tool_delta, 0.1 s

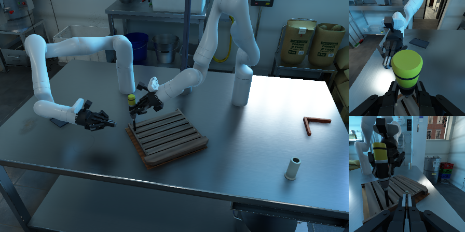R -284 788 966, 98 12 -19, -19 0 -98, 2. L -177 746 1015, -81 58 10, 13 0 99, 31. Camera 914, 0 61 79, 100 0 0

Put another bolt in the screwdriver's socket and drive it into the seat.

R500500500500500500498 L501500500500499500469
